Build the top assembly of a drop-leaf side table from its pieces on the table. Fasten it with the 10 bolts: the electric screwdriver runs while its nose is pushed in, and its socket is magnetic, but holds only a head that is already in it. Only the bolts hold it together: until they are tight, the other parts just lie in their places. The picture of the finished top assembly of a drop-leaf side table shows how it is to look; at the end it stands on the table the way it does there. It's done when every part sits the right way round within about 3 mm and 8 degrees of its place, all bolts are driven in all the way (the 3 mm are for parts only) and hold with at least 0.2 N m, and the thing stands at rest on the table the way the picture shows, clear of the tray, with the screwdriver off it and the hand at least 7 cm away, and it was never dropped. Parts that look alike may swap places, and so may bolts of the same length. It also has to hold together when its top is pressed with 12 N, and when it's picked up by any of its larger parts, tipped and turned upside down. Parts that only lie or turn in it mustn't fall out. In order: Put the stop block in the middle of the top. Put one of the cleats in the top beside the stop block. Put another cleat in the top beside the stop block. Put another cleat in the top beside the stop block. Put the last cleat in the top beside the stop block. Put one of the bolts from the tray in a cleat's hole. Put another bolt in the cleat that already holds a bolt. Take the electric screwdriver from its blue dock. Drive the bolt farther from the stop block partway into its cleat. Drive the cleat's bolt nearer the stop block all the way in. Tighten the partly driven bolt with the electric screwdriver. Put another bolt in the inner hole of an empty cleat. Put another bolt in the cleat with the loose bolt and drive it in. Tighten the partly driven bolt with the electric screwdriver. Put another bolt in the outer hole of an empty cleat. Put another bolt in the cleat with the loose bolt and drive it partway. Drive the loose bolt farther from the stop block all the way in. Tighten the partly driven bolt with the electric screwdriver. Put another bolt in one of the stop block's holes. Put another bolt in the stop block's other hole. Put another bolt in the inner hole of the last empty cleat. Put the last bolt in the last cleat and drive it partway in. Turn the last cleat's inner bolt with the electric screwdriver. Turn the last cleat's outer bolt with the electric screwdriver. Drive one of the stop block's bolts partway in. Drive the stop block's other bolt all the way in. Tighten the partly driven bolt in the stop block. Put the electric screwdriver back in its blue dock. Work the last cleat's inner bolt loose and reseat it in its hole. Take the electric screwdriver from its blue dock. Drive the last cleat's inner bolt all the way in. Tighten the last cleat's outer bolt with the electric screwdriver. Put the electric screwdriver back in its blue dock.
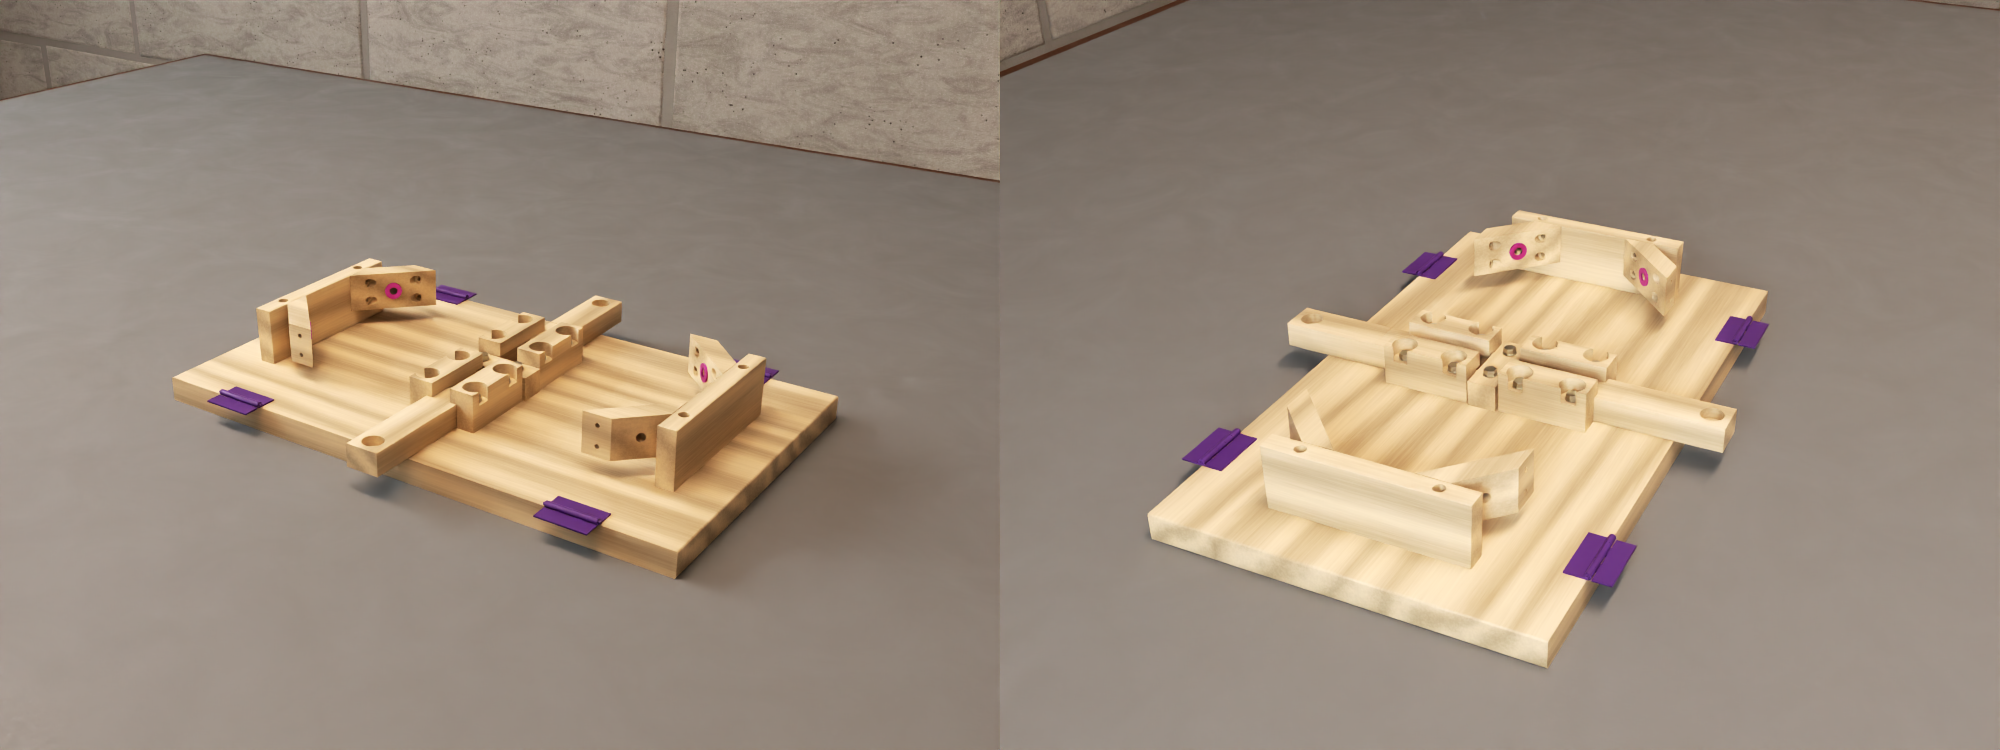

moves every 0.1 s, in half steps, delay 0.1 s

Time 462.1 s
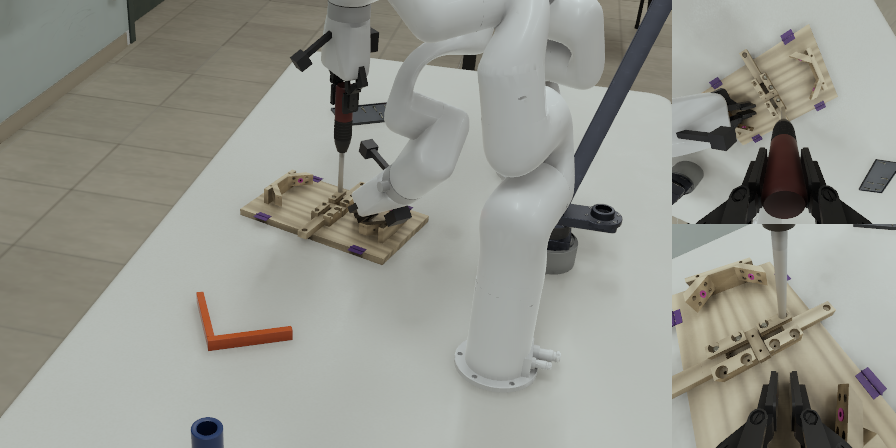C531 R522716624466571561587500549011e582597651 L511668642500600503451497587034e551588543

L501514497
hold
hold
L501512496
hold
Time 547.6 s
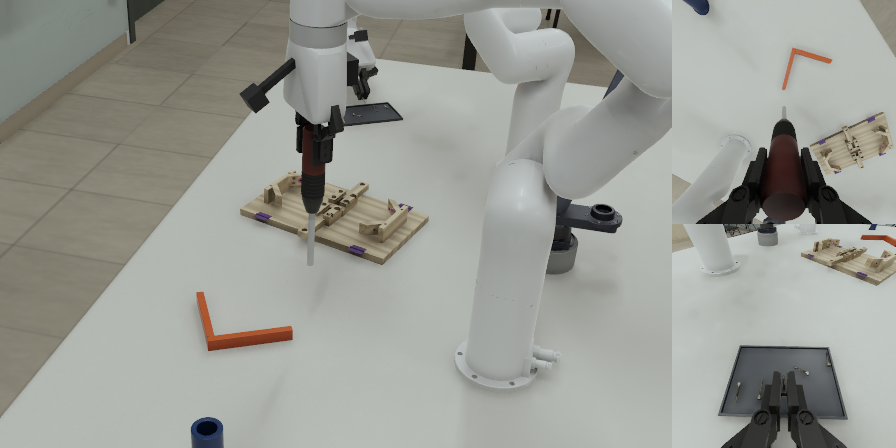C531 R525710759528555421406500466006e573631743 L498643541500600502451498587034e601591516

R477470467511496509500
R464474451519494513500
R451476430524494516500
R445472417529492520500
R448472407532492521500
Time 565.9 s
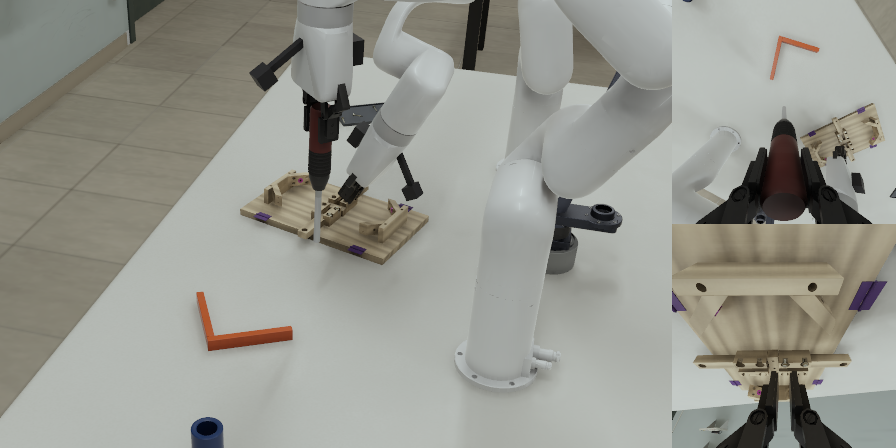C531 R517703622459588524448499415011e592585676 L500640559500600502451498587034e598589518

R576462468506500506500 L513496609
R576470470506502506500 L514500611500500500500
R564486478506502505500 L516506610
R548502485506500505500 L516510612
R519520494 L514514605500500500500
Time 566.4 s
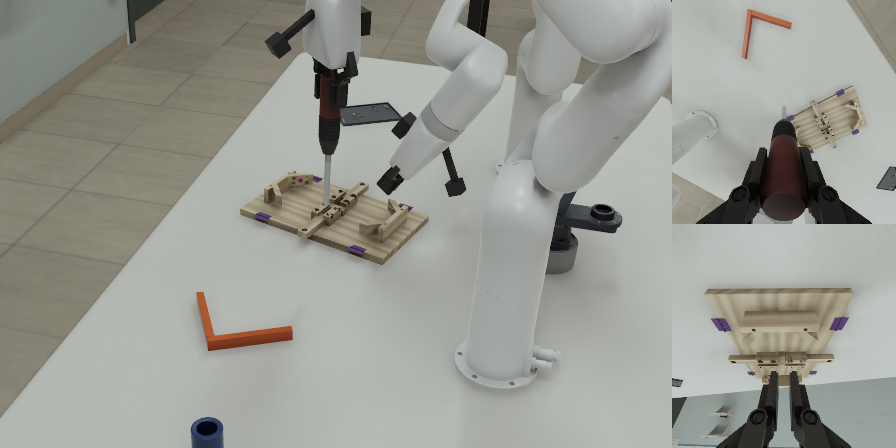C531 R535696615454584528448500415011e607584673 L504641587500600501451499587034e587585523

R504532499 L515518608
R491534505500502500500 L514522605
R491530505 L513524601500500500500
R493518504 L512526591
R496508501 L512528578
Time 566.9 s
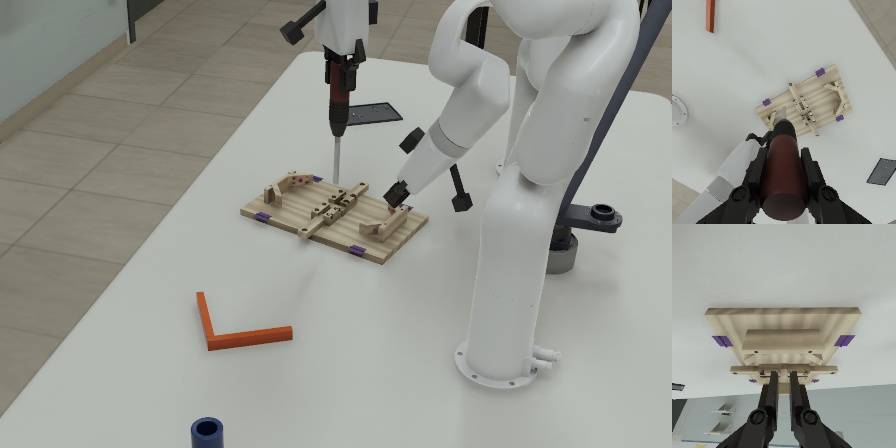C531 R535703615454584529447500415011e595585673 L508646614500600501451499587034e572583531

R498504501 L509528562
R499506504 L504530539
R501510502 L500534521
R499514504e477504505 L500538508
R499516503 L499536498
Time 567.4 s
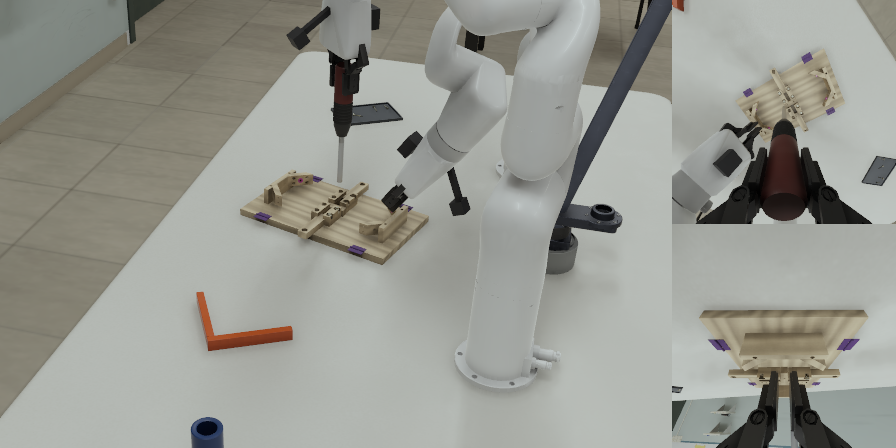C531 R535705616454584529447500415011e592586673 L510655626500600501451499587034e564584535

R498514501499498498500 L499526498
R497510499 L499518498
R496506501500500500500
R500504500
R500504500 L500498500
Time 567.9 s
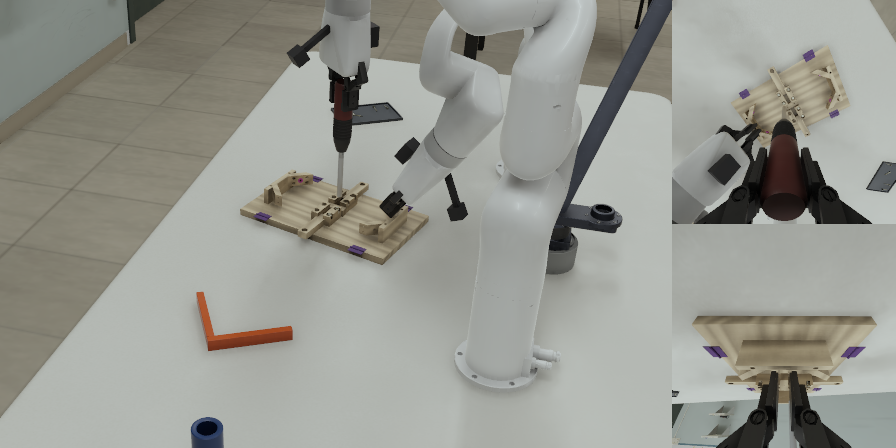C531 R534708616454584529448500415011e588587674 L510661626500600501451499587034e564584535

R501504502
R501506502
R501508504
hold
hold
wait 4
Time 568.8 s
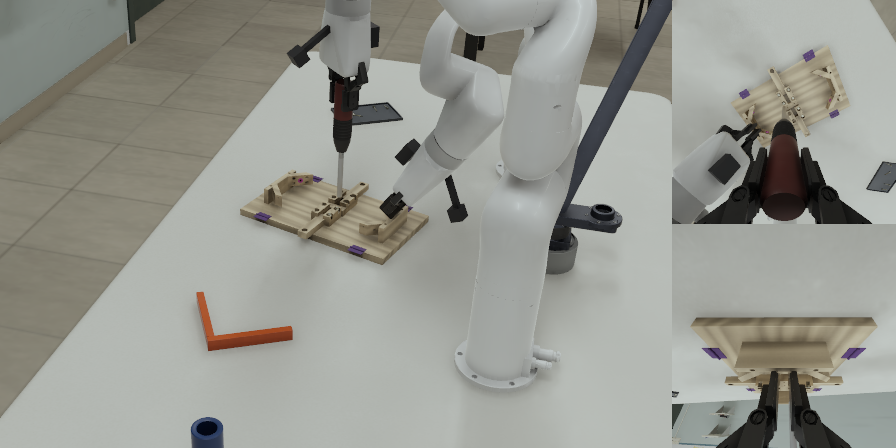C531 R534708616454584528448500415011e588587674 L510661626500600501451499587034e564584535

hold
hold
hold
hold
hold
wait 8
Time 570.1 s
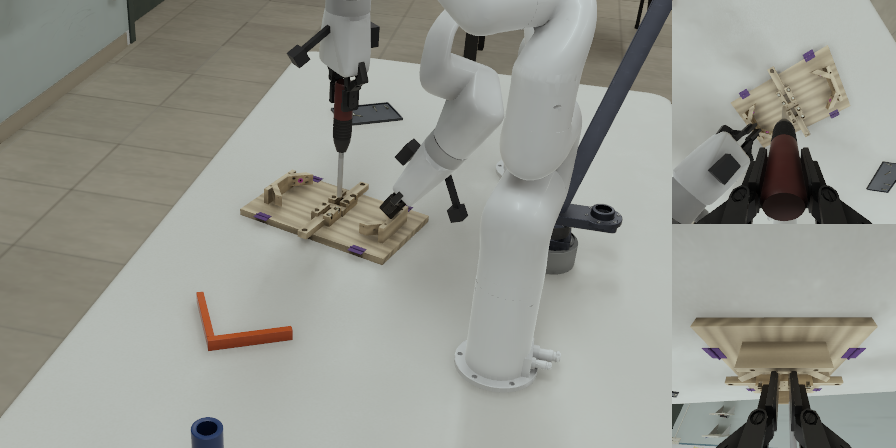C531 R534708616454584528448500415011e588587674 L510661626500600501451499587034e564584535

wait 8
L499500498
R504510505 L499502498
L499506498
R504512505 L497508499
L497510499
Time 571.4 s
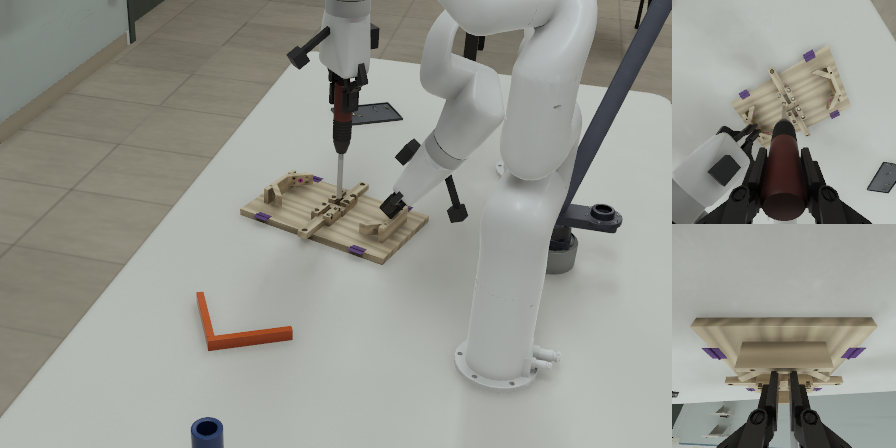C531 R534708616453584528448500415011e588587674 L510662626500600501451499587034e564584535

L497510499
L497510499
L499510498
L499510498
L499506498
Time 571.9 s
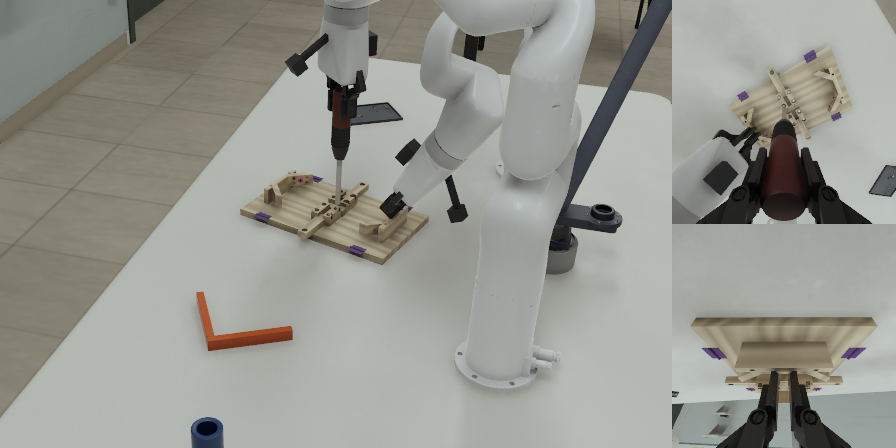C531 R534708616453584528448500415011e588587674 L509665625500600501451499587034e563584535

L497504499
hold
L500500500
L503500501
L503502501
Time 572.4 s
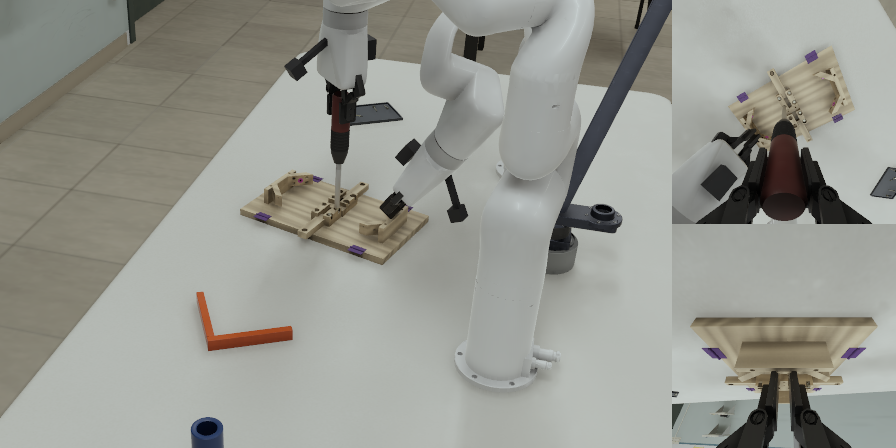C531 R534708616453584528448500415011e588587674 L509666625500600501451499587034e563584535

hold
L500500500
L499500498
hold
L499500498
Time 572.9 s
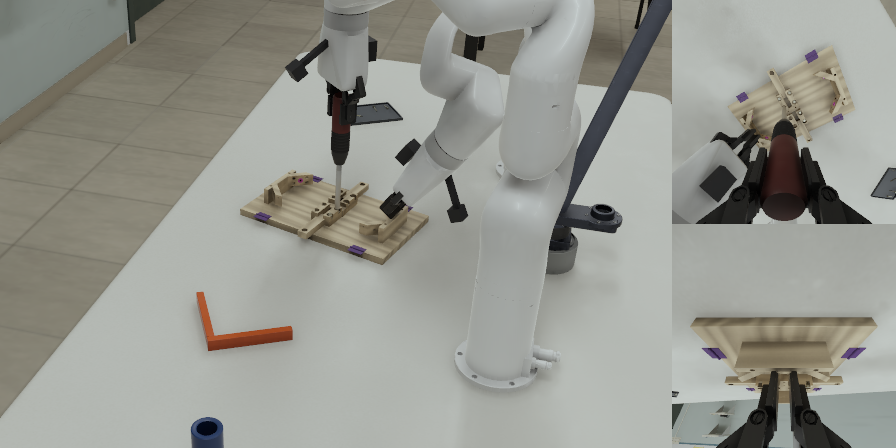C531 R534708616453584528448500415011e588587674 L509667625500600501451499587034e563584535

hold
L501504497
L501508497
L503512497
L503514497
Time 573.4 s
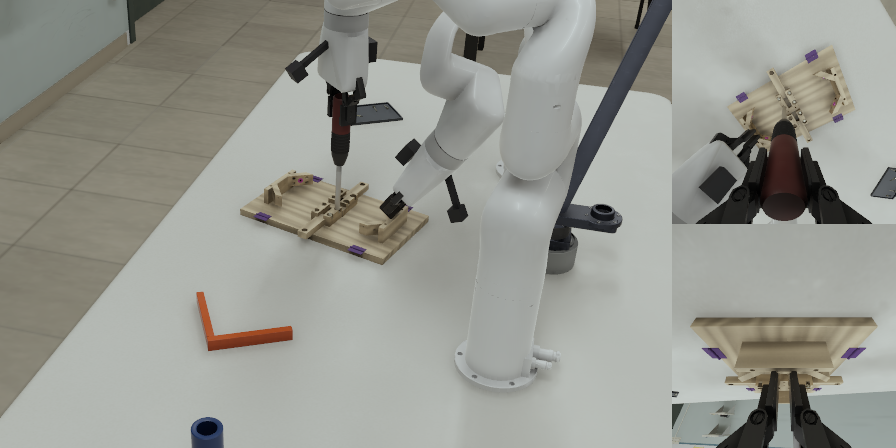C531 R534708616453584528448500415011e588587674 L509667625500600502451498587034e563584535

hold
L503512497
L503514497
hold
L501512497
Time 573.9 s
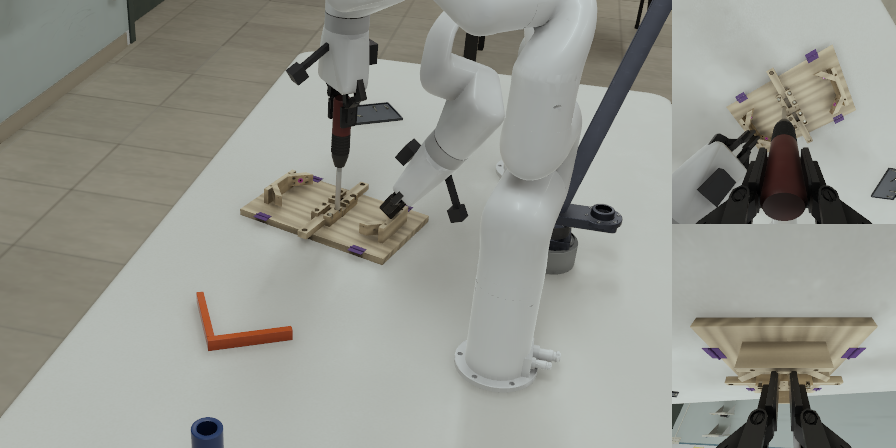C531 R534708616453584528448500415011e588587674 L510668625499600502451498587034e564584535

hold
hold
hold
hold
L501512497
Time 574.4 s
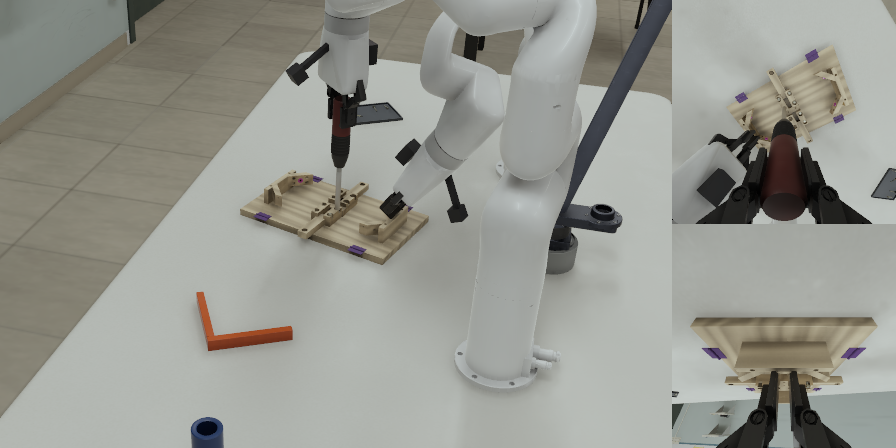C531 R534708616453584528448500415011e588587674 L509668625500600502451498587034e564584535

hold
hold
L503512497
hold
hold
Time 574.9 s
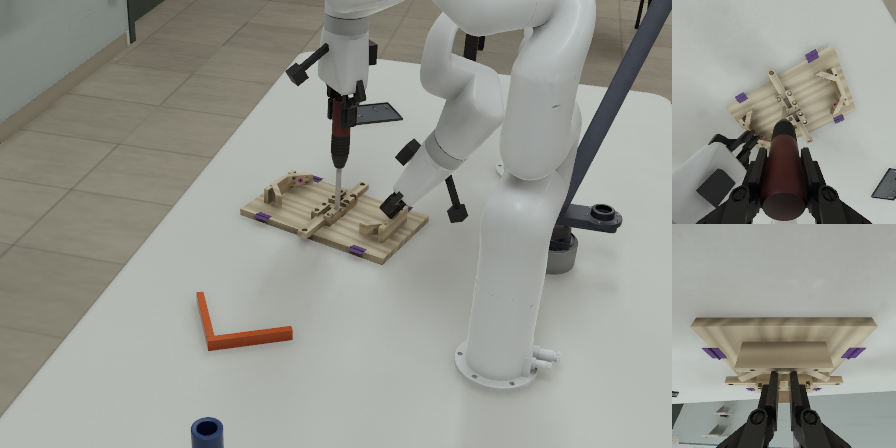C531 R534708616453584528448500415011e588587674 L509668625500600502451498587034e564584535

hold
hold
hold
hold
hold
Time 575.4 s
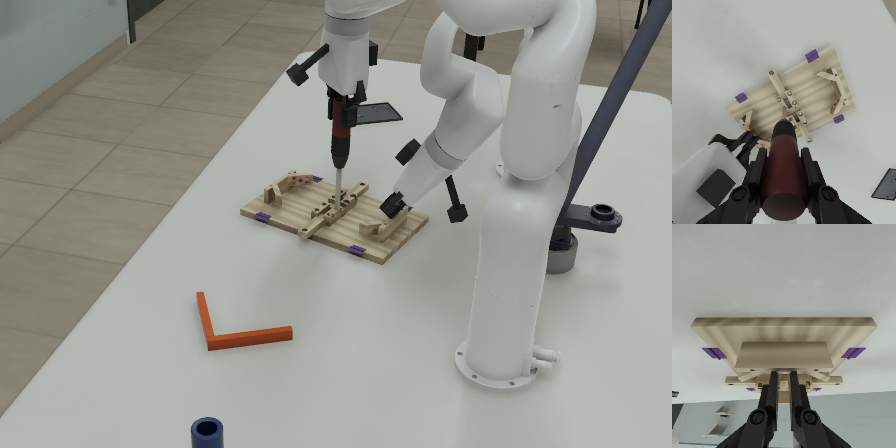C531 R534708616453584528448500415011e588587674 L509668625499600502451498587034e564584535

hold
L501512497
hold
hold
hold
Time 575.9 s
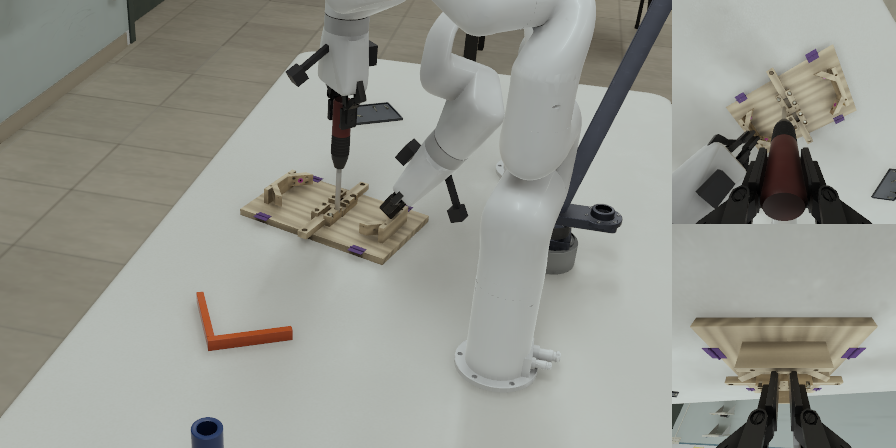C531 R534708616453584528448500415011e588587674 L509668625500600502451498587034e563584535

L502506499
L502500499
L502498499
L500498500
L501498502
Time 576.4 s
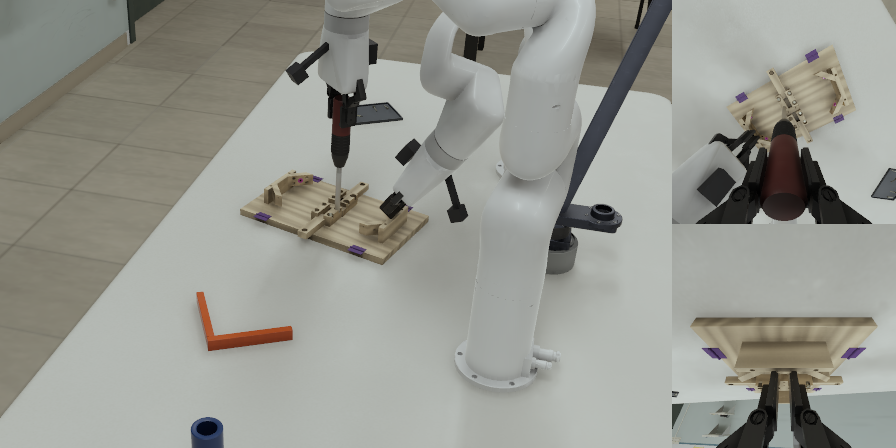C531 R534708616453584528448500415011e588587674 L509668625500600502451498587034e564584535

hold
L501498502499500498500
hold
hold
hold
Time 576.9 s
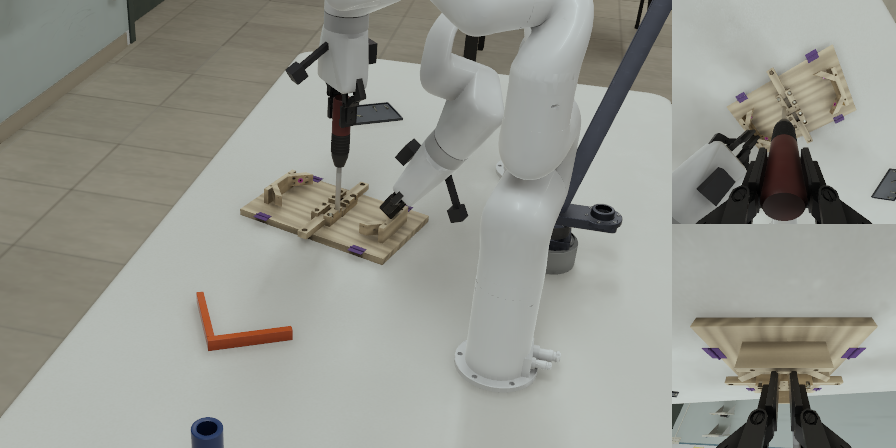C531 R534708616453584528448500415011e588587674 L509668625500600501451499587034e563584535

hold
hold
hold
L500496500
L500492500
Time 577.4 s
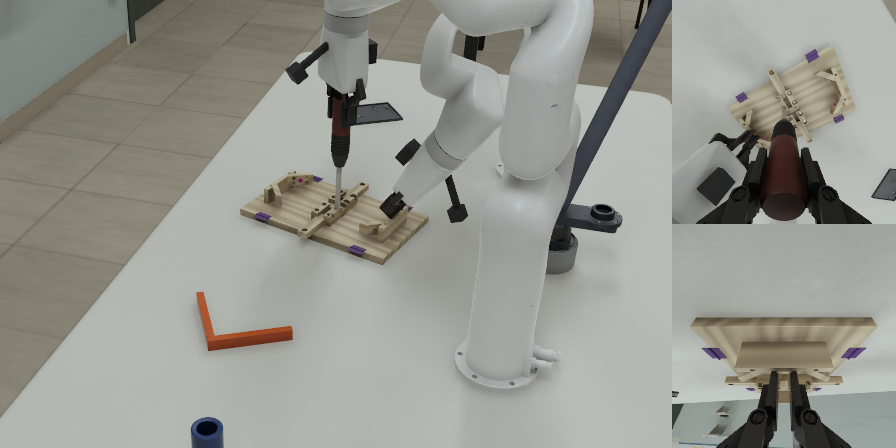C531 R534708616453584528448500415011e588587674 L509668625500600501451499587034e563584535

L499490498
L499486498
L497486499
L497486499
L497482499
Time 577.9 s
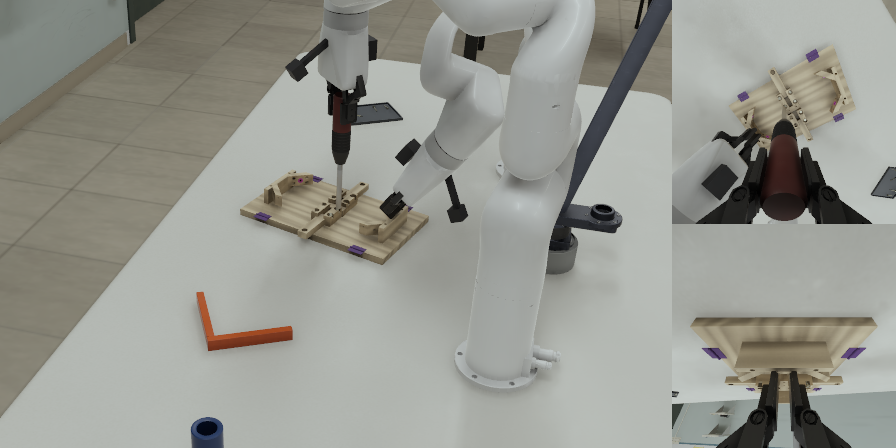C531 R534708616453584528448500415011e588587674 L509666625501600501451499587034e563584535

L496478495
L491480484
L486482477
L487486479
L494490487
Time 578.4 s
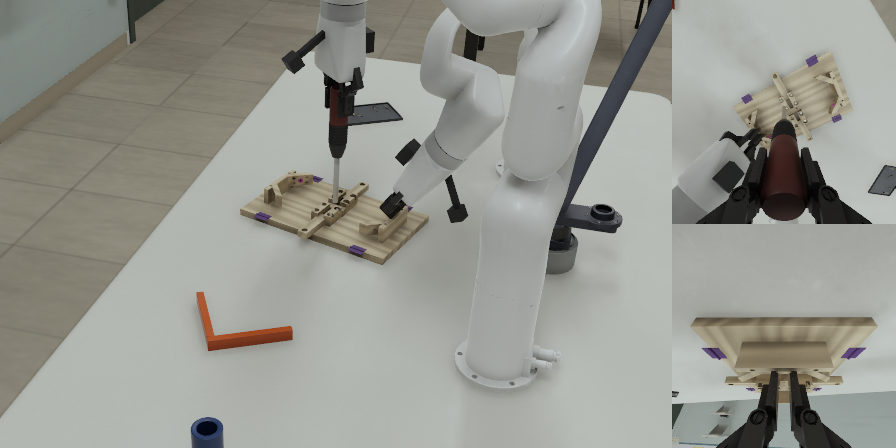C531 R534708616453584528448500415011e588587674 L507661621501600502451499587034e566583533

L496494493
hold
hold
hold
hold
hold
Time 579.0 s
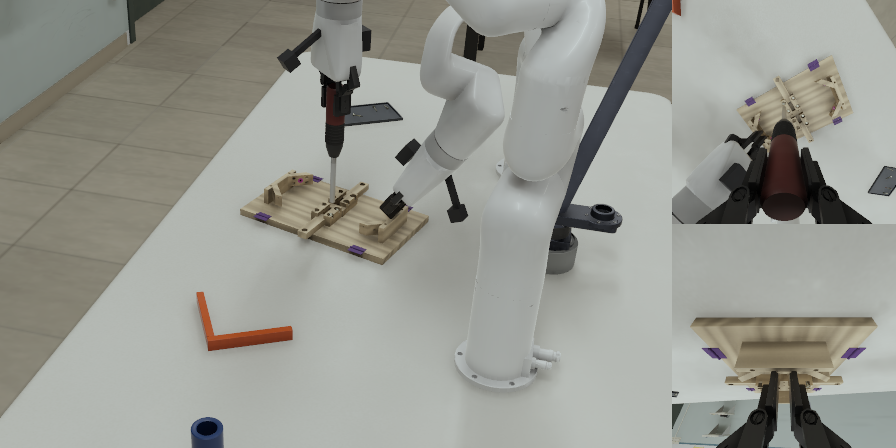C531 R534708616453584528448500415011e588587674 L506660620501600501451499587034e566583533

hold
hold
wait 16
L500500500
L500502500
L499508498
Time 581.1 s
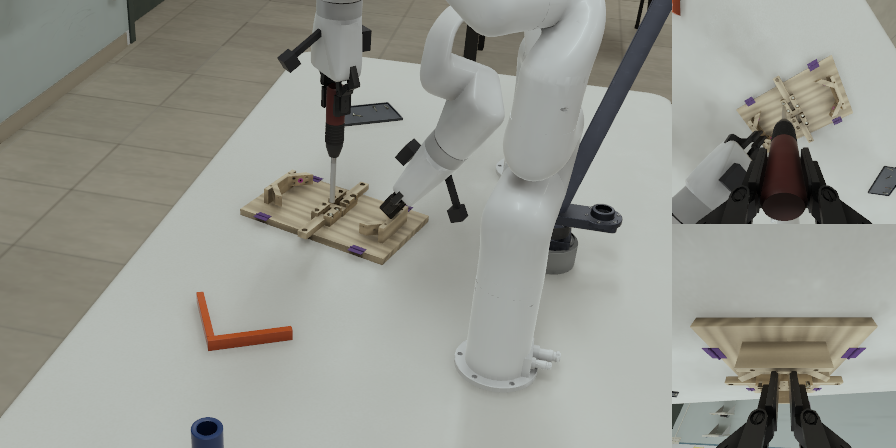C531 R534708616453584528448500415011e588587674 L506661620501600501451499587034e566583533

L499510498
L497510499
L497508499
L499510498
L499510498
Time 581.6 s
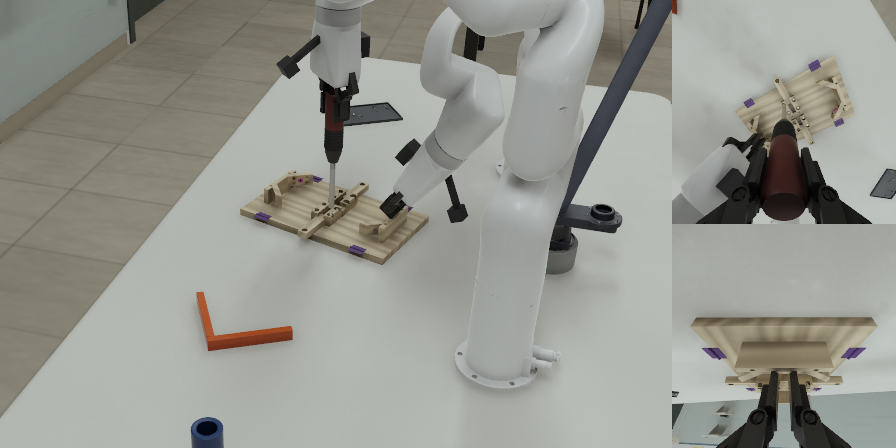C531 R534708616453584528448500415011e588587674 L506664620501600501451499587034e566583533

L497510499
L499508498
L499504498
L500500500
L500500500
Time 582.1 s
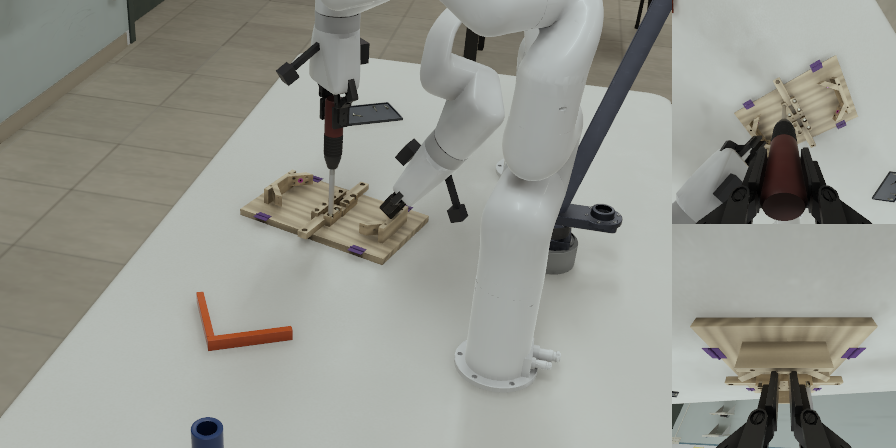C531 R534708616453584528448500415011e588587674 L506666620501600501451499587034e566584533

L500502500
L500502500
hold
hold
L500502500
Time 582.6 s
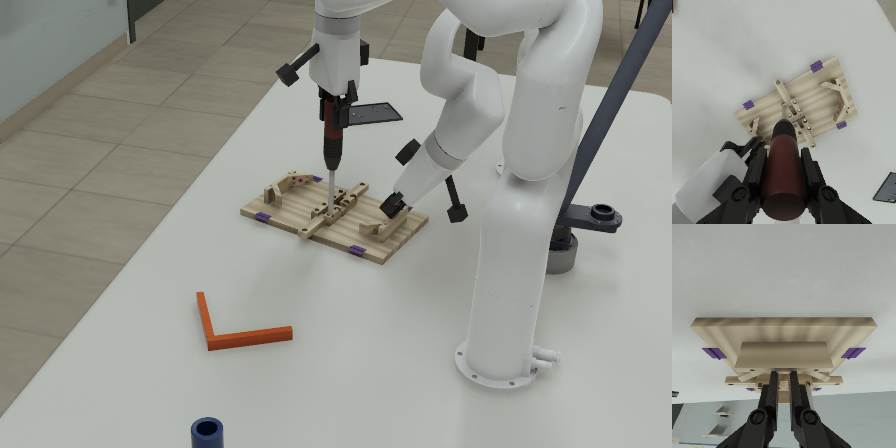C531 R534708616453584528448500415011e588587674 L506666620501600501451499587034e565584533

hold
hold
L500500500
L500504500
L499508498
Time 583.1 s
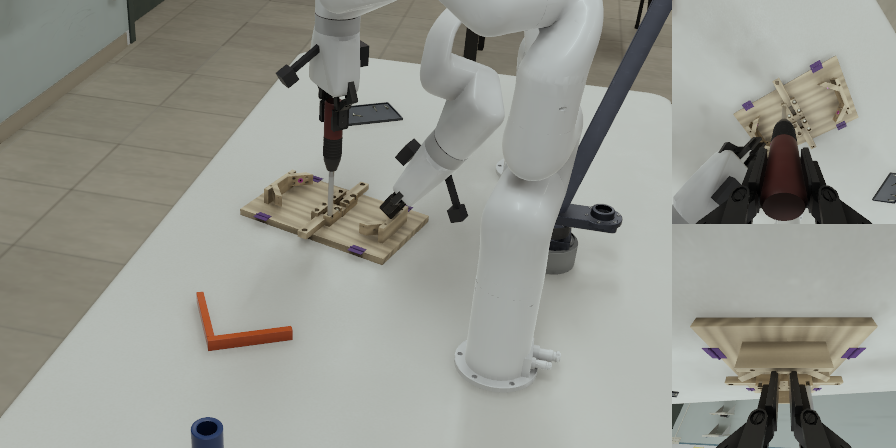C531 R534708616453584528448500415011e588587674 L506667620500600501451499587034e565584533

L501512496
L501512496
L501510497
L501512497
L503514495
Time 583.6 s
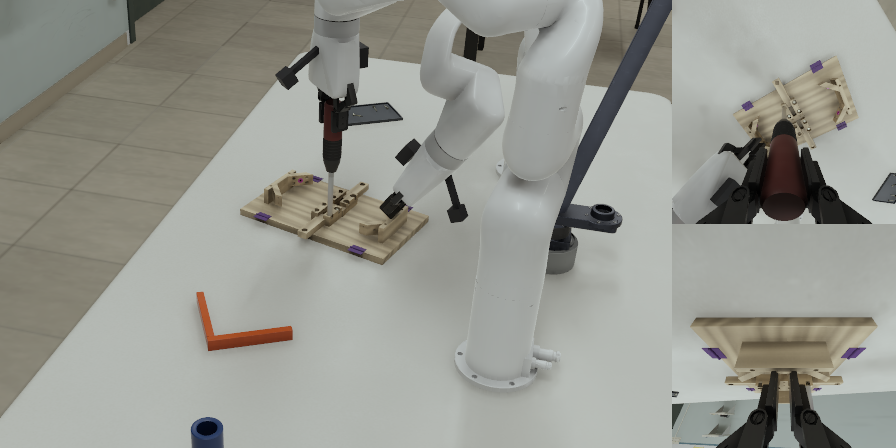C531 R534708616453584528448500415011e588587674 L506668619500600502451499587034e565584533

L503514495
hold
hold
hold
L501514497
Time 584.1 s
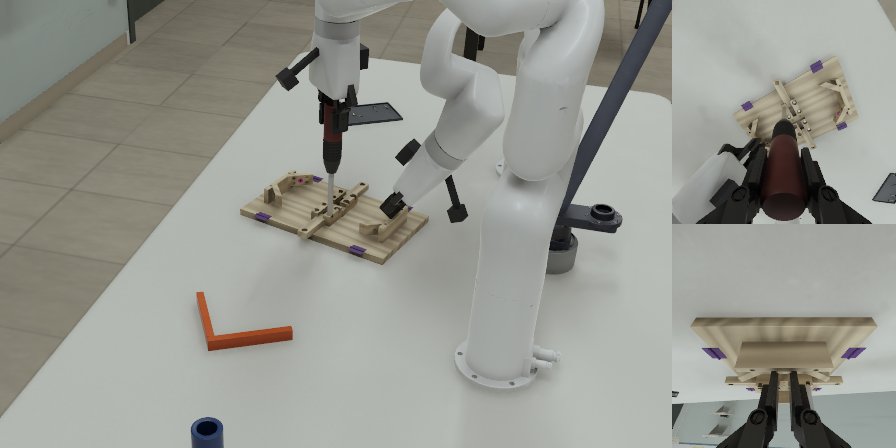C531 R534708616453584528448500415011e588587674 L506668619500600502451498587034e566583533

hold
hold
hold
hold
hold
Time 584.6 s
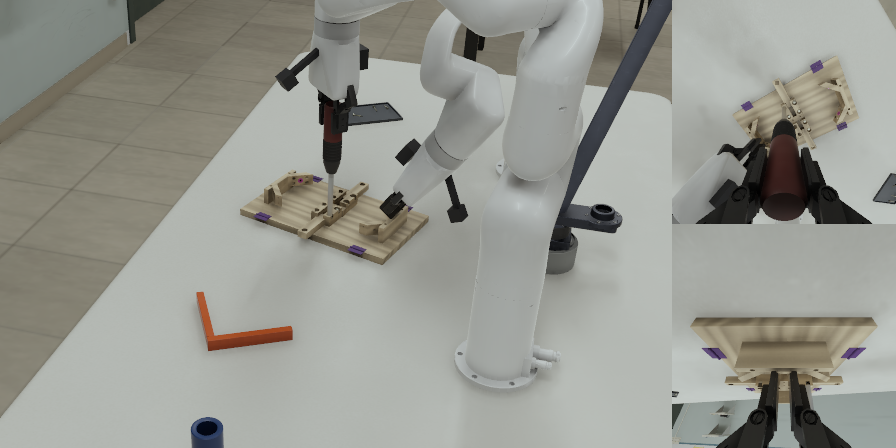C531 R534708616453584528448500415011e588587674 L506668619500600502451499587034e565584533

hold
L501512497
hold
L503512497
L503512497
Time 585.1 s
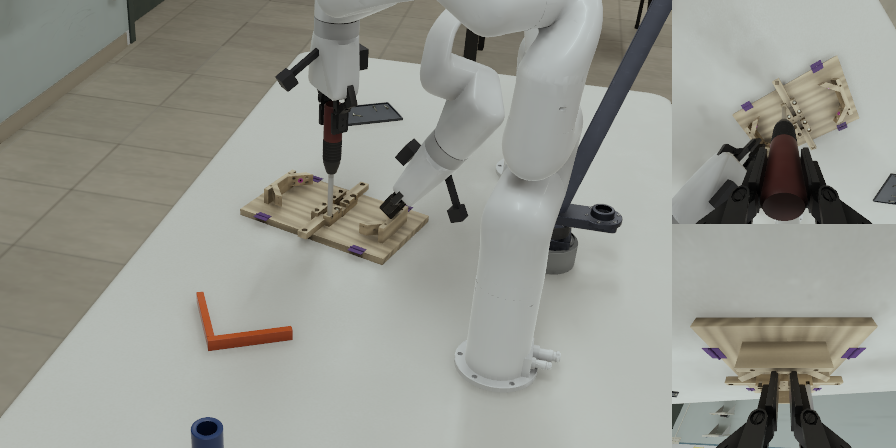C531 R534708616453584528448500415011e588587674 L506668619500600502451498587034e565584533

hold
hold
L503512497
hold
L503514497
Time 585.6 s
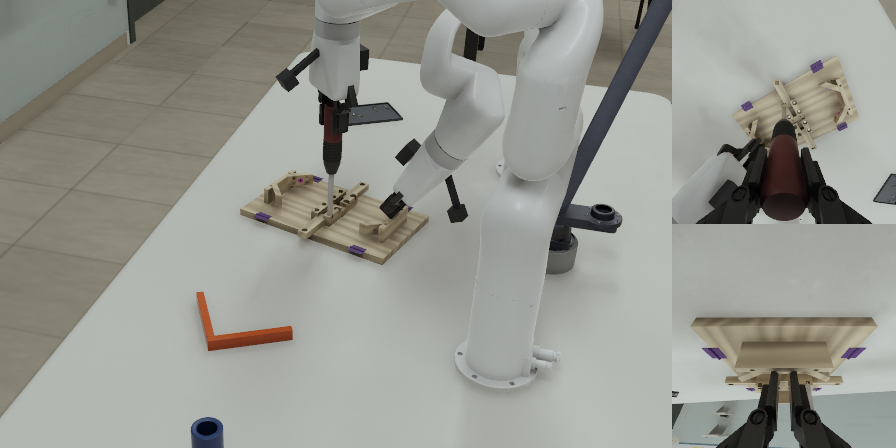C531 R534708616453584528448500415011e588587674 L506668619500600502451498587034e566584533

hold
hold
hold
hold
hold
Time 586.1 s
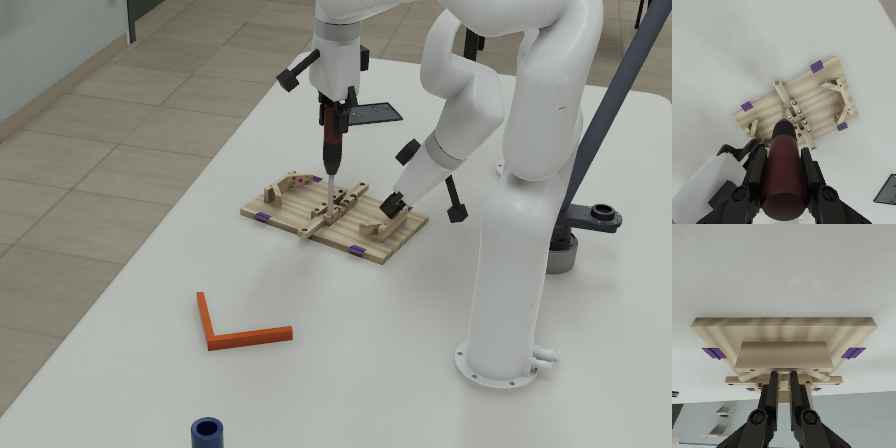C531 R534708616453584528448500415011e588587674 L506669619500600502451498587034e566584533

hold
hold
L505512496
hold
L505512496
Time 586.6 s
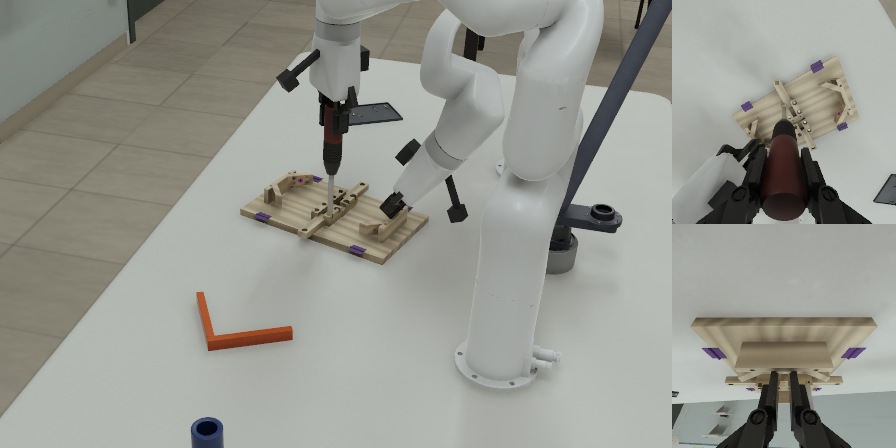C531 R534708616453584528448500415011e588587674 L506669619500600502450498587034e566583533

hold
hold
L503512497
hold
hold
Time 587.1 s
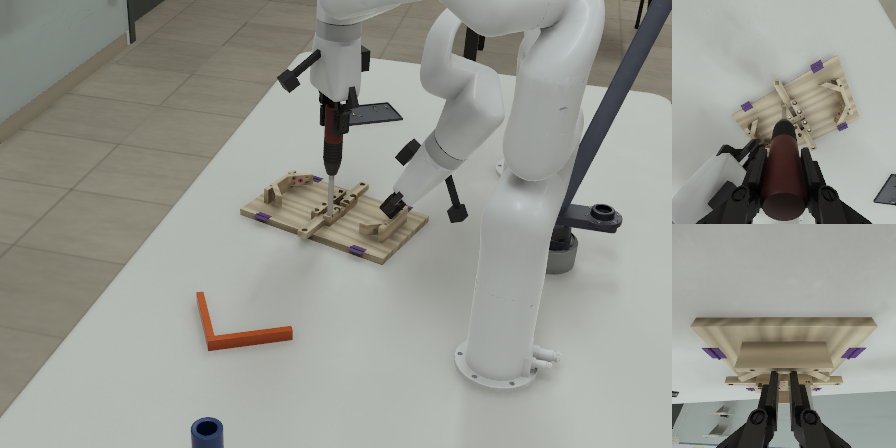C531 R534708616453584528448500415011e588587674 L506669619500600502451498587034e566583533

hold
L503512497
hold
hold
L503512497
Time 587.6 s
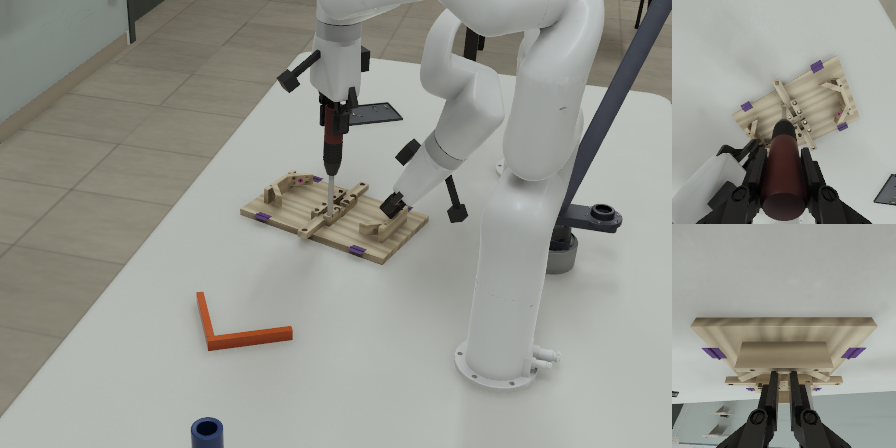C531 R534708616453584528448500415011e588587674 L506669619500600502451498587034e566583533

hold
hold
L505512496
hold
hold
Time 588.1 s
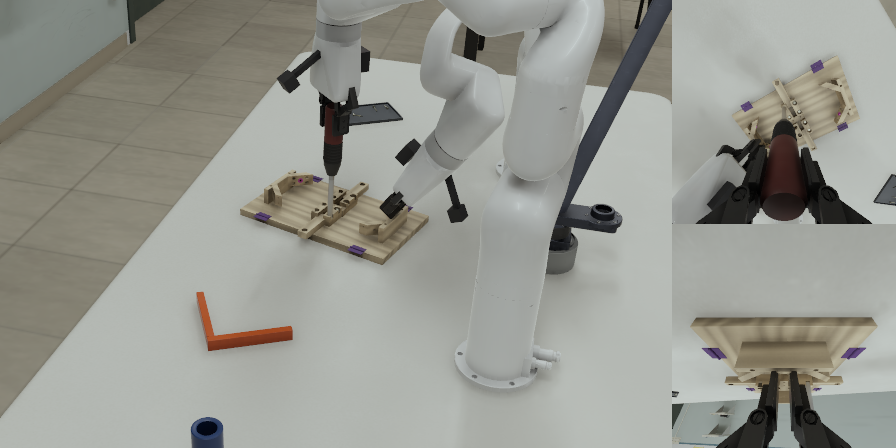C531 R534708616453584528448500415011e588587674 L506669619499600502450498587034e566583533

L503514497
hold
hold
hold
hold
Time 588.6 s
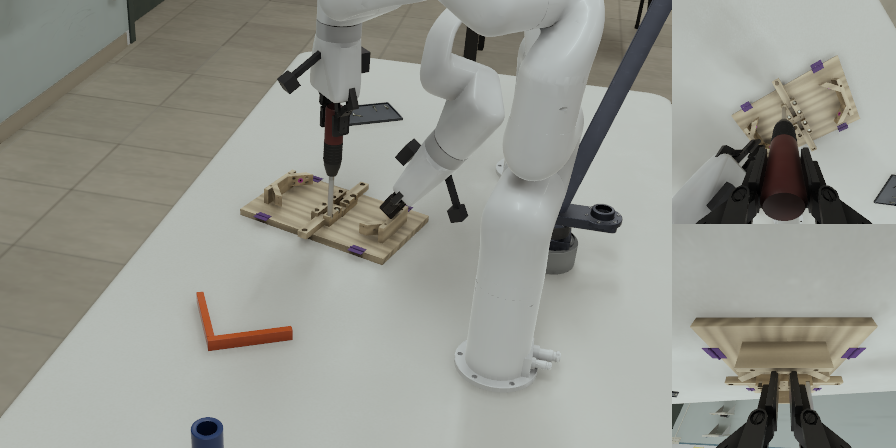C531 R534708616453584528448500415011e588587674 L506669619499600502450498586034e566583533

hold
L505512494
hold
hold
L503512497
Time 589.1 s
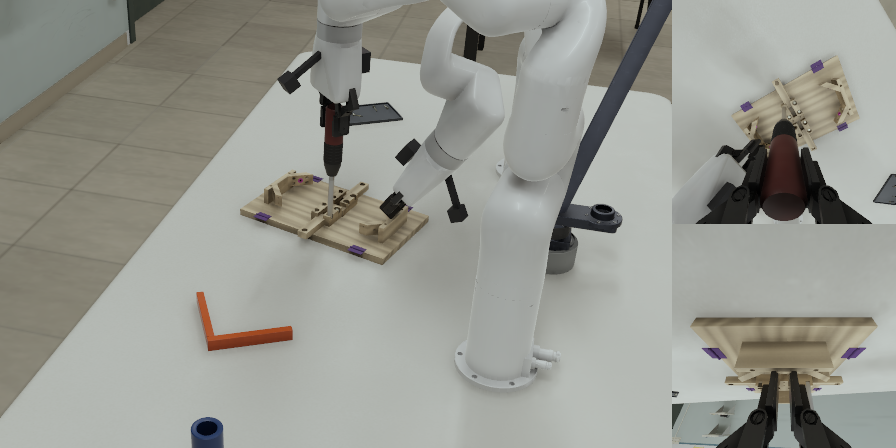C531 R534708616453584528448500415011e588587674 L506669619499600502450497587034e566583533

hold
hold
hold
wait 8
L505506494
L505500494
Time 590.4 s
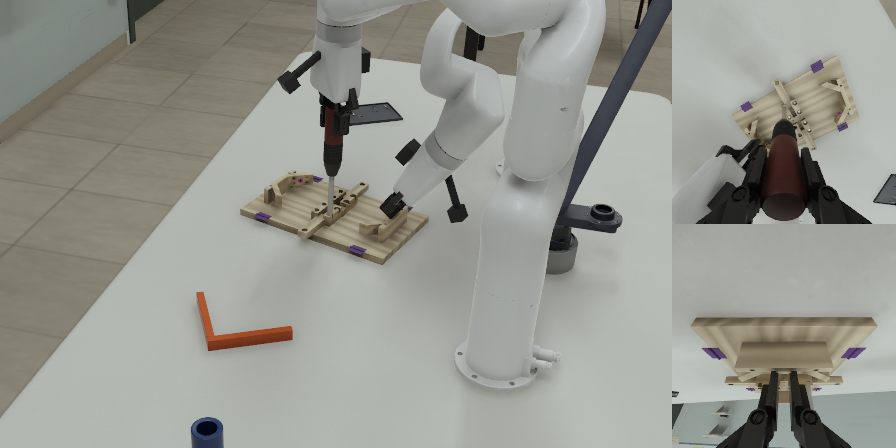C531 R534708616453584528448500415011e588587674 L506669619499600503450497587034e566583533

L503498495
L501500497
L500498500
hold
L500496500
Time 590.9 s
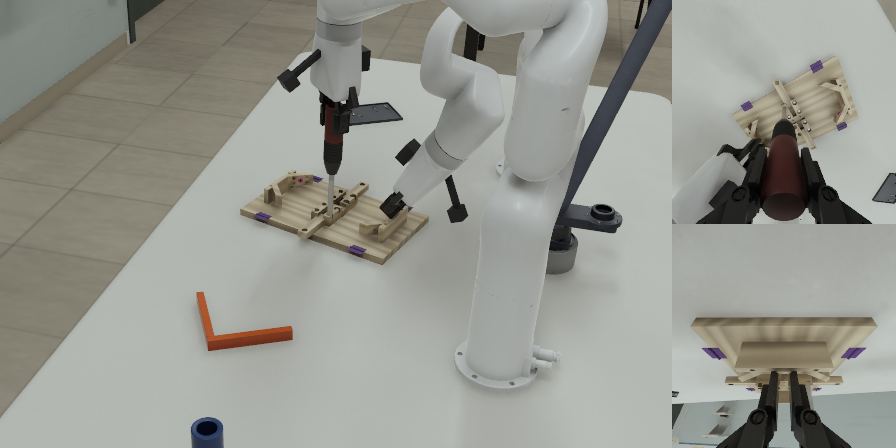C531 R534708616453584528448500415011e588587674 L506668619500600503450498587034e567583533

L500492500
L502490499
L502486499
L502486499
L500484500
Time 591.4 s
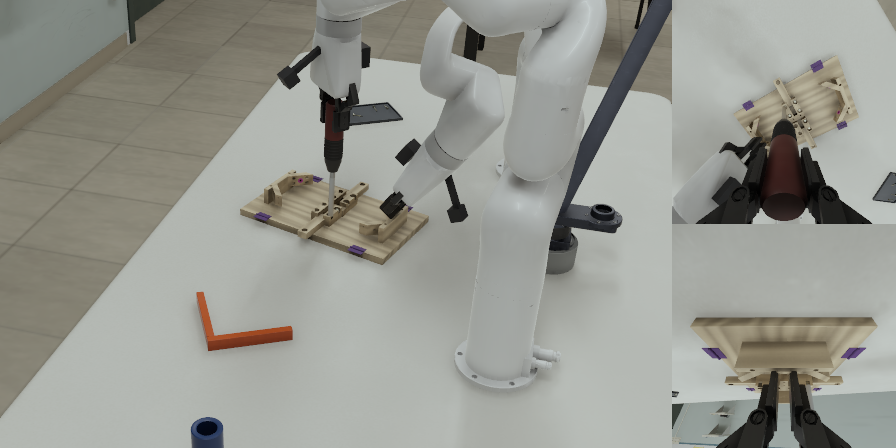C531 R534708616453584528448500415011e588587674 L506667619500600502451499587034e567583533

L501482504
L504482511
L510490524
L514496531
L512502526
